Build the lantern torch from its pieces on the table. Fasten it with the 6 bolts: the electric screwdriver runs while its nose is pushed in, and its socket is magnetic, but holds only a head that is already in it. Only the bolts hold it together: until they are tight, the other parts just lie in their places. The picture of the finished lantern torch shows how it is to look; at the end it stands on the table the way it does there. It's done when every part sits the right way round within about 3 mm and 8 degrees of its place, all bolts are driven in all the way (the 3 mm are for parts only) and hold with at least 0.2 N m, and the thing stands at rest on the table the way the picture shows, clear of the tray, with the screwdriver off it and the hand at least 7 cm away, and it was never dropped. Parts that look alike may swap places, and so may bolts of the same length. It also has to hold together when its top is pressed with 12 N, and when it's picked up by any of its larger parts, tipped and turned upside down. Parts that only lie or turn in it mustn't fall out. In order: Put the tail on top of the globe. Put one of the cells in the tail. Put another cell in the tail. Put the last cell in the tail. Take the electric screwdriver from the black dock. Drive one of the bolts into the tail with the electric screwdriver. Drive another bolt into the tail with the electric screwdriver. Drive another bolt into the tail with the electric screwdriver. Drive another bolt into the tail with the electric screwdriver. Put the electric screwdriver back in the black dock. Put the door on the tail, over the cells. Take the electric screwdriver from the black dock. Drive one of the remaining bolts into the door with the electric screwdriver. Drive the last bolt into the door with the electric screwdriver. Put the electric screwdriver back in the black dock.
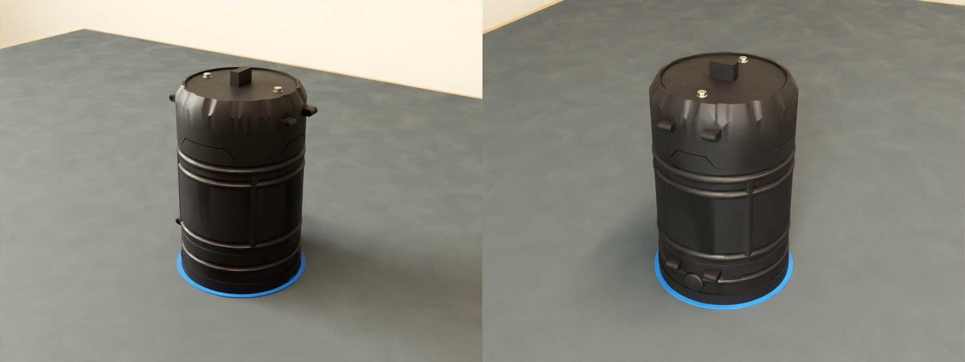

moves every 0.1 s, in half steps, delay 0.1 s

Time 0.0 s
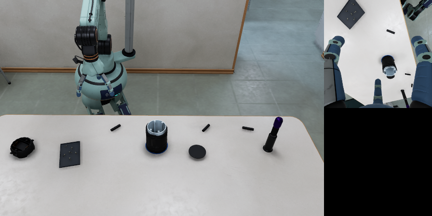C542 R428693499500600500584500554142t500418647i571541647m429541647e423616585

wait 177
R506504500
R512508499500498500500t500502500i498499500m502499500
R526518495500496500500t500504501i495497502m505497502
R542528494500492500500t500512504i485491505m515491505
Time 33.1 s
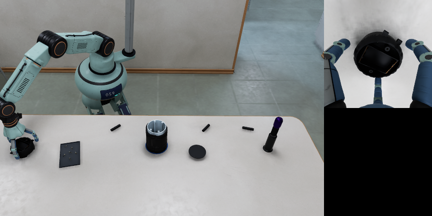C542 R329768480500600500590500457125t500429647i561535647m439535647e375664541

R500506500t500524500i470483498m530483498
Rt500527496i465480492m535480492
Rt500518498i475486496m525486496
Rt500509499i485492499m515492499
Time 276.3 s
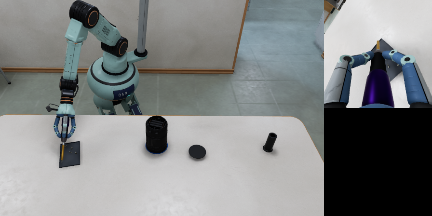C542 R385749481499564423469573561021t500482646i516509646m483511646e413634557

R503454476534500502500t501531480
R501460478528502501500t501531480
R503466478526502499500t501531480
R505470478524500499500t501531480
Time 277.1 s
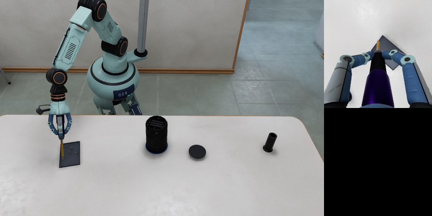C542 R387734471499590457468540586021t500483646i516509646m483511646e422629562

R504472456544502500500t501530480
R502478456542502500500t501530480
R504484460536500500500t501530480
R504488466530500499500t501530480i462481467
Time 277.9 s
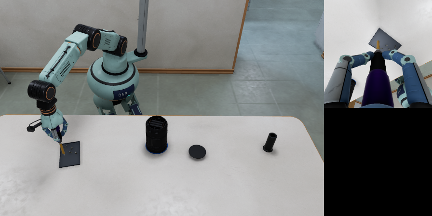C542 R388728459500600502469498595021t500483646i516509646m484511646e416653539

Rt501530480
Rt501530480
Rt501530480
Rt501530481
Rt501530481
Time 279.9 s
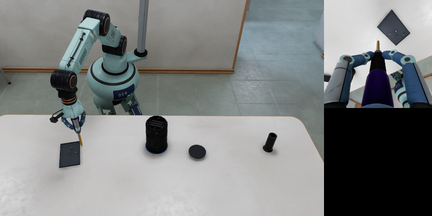C542 R409721466500600501458499591021t500483646i516509646m483511646e427640548

R582466534502484498500t501530481
R582466536502484498500t501530481
R582468534500486500500t501530481
R583470532500486500500t501530481
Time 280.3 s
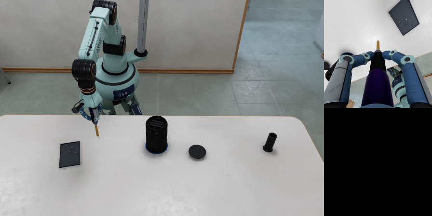C542 R429713475500600501446499584021t500483646i516509646m483511646e436631557

R583472532502486498500t501530481
R587470532502486498500t501530481
R587470532500486498500t501530481
R589470532500484498500t501530481
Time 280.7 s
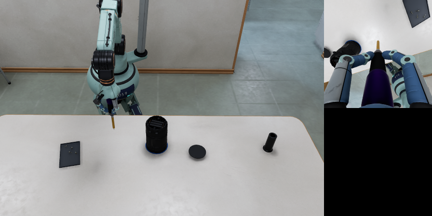C542 R448707481500600501438499578021t500483646i516509646m483511646e443626565

R586474534500484500500t501530481
R586476534500484500500t501530481
R586478534500484498500t501530481
R586482534502482498500t501530481
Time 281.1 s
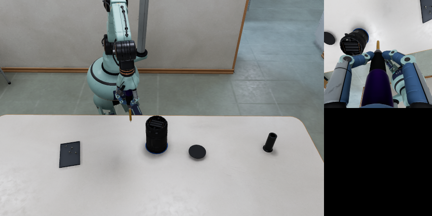C542 R467701489499600501428499570021t500483646i516509646m483511646e448623571

R586484534500480498500t501530481
R579488530500480498500t501530481
R569496525500480500500t501530481
R553504517500480500500t501530481
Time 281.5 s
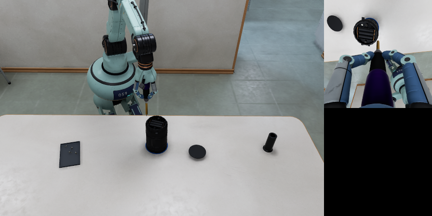C542 R485699496500600501419499558021t500483646i516509646m483511646e452622575

R533508512500484498500t501530481
R518510507502490498500t501530481
R510508504500494498500t501530481
R504504500t501530481
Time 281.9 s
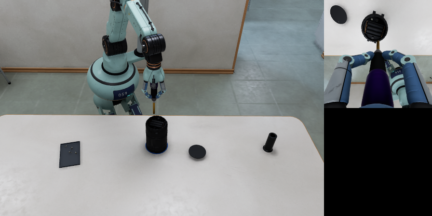C542 R492701498500600501413499549021t500483646i516509646m483511646e455623575

Rt501530481
Rt501530481
Rt501530481
Rt501530481
Rt501530481m539476463
Rt501530481
Rt501530481
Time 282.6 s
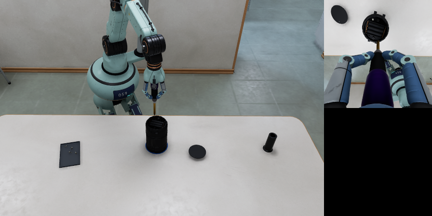C542 R492701498500600500413500549021t500483646i516509646m483511646e455623575

Rt501530481
Rt501530481
Rt501530481
Rt501530481
Rt501530481
Rt501530481
Rt501530481
R500500500t501530481
R498502496t501530481
R498504496t501530481
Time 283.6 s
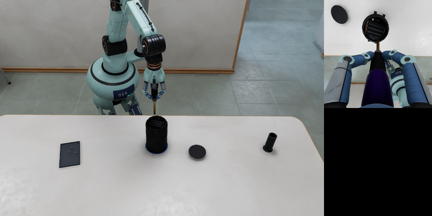C542 R492701498500600500413500549021t500483646i516509646m483511646e455623575

R500506498t501530481
R500508500t501530481
R500508502t501530481
R500508502t501530481
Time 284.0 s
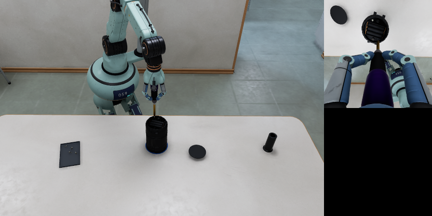C542 R492703498500600501413500549021t500483646i516509646m483511646e455623574

R500508500t501530481
R500508500t501530481
R500508500t501530481
R500508500t501530481
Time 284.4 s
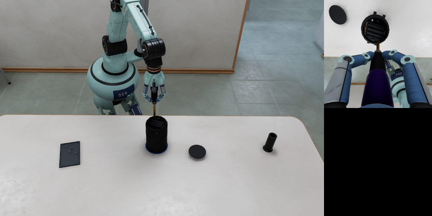C542 R492705498500600501413500549021t500483646i516509646m483511646e455623574

R500510500t501530481
R500510500t501530481m539477463
R500508500t501530481
R500498500t501530481
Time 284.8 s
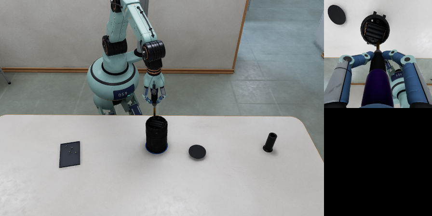C542 R492708498500600500413500549021t500483646i516509646m483511646e456624574

Rt501530481
Rt501530481
Rt501530481
Rt501530481
Rt501530481
Rt501530481
Rt501530481
R500502502t501530481
R500510504500498500500t501530481
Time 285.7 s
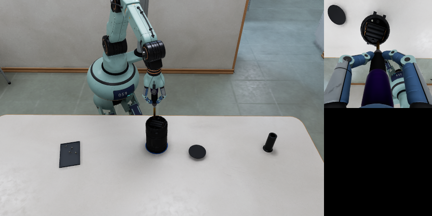C542 R492707498500600500413500549021t500483646i516509646m483511646e456624573

R500514504t501529481
Rt501530481
R500502500t501530481
R498500502t501530481
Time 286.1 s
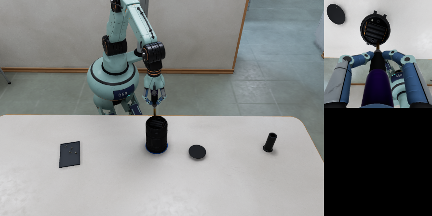C542 R492709498500600500413500548021t500483646i516509646m483511646e456624574

R498504502t501530481
Rt501530481
R498506500t501530481
Rt501530481
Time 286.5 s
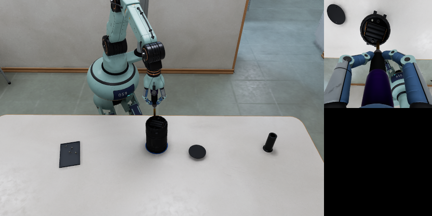C542 R492709498501600500412501548021t500483646i516509646m483511646e455624574

R498506500t501530481
R500508498t501530481
Rt501530481
R502506500t501530481
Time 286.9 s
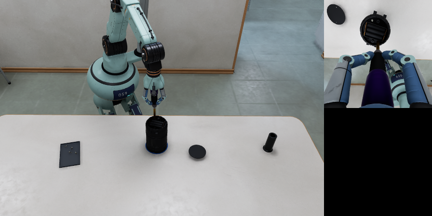C542 R492710498501600500412501548021t500483646i516509646m483510646e455624573

Rt501530481
R502508502t501530481
R502508504t501530481
R500506504t501529481
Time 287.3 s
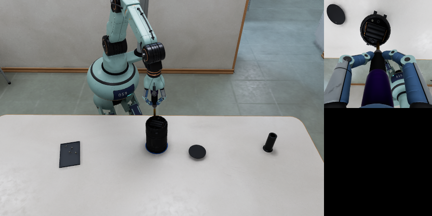C542 R492710498501600500413500548021t500483646i516509646m483511646e456624573

R498506502t501529481i461481467
R496508502t501530481
Rt501530481
Rt501530481
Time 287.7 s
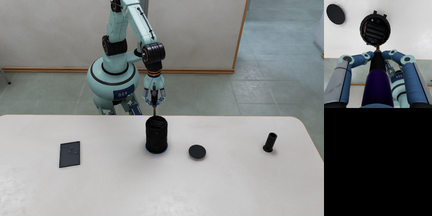C542 R492710498501600500412501548021t500482646i516508646m483510646e455624574

Rt501530481
Rt501530481
Rt501530481
Rt501530481
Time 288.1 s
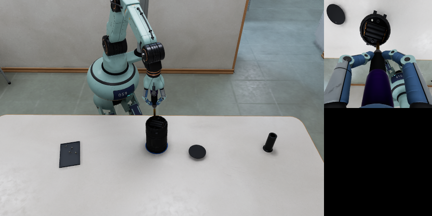C542 R492710498501600499412501548021t500482646i516508646m483510646e455623574

R500508500t501530481i461482467
R500514500t501530481
R500522498t501530481
R500524498t501530481
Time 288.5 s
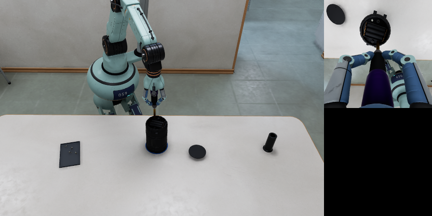C542 R492711498501600500412501548021t500483646i516508646m483510646e455624574

R500528500t500531479i463479468m538477468
R500530500
R500532500
hold
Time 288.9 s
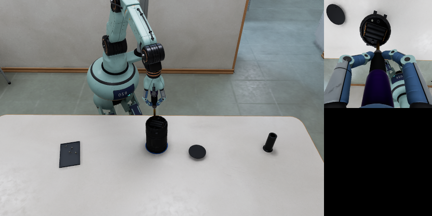C542 R492711498501600499412501548021t500483646i516508645m483510646e456624573

hold
hold
R500528500
hold
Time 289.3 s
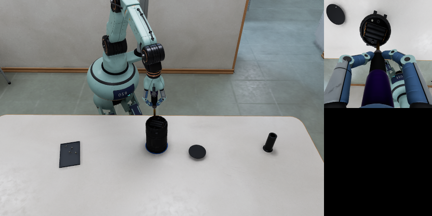C542 R492711498501600499412501548021t500483645i516508645m483510646e456624573

R500530500
hold
hold
hold
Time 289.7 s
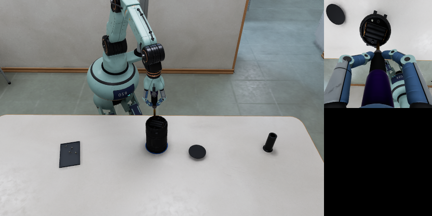C542 R492712498501600499412501548021t500483645i517508646m483510646e456624573

hold
hold
Rm538477467
R500530498
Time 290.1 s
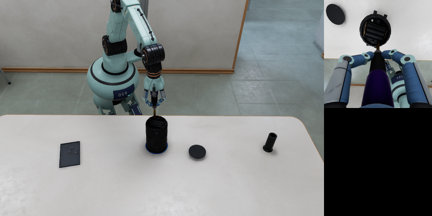C542 R492712498501600499412501548021t500483645i518505645m486514645e456624573

Rm527469470
Rm525468471
hold
hold
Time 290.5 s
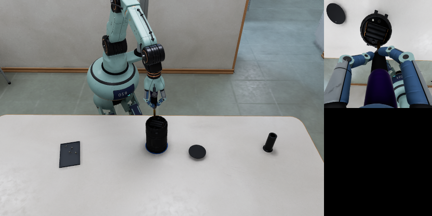C542 R492712498502600500412501548022t500483645i520498644m495520644e456624573

hold
R496530498
hold
hold
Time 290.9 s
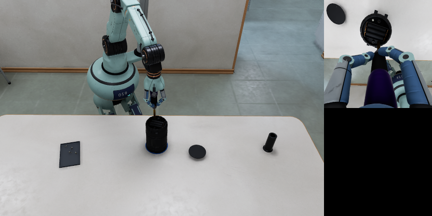C542 R492712498502600500412502548022t500483645i520498644m495520644e456624573

hold
hold
hold
hold
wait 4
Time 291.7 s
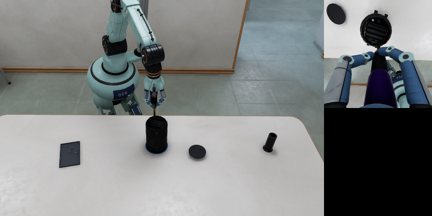C542 R492712498502600500412502548022t500483645i520498644m495520644e456624573

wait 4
Rt500527483i463491474m523472475
Rt500512494i483495492m512488492
Rt500499500i501500500m499500500
R498532498t500497500i502501500m498501500
Rt500496500i503502500m496502500
Rt500488500i509509501m486504501
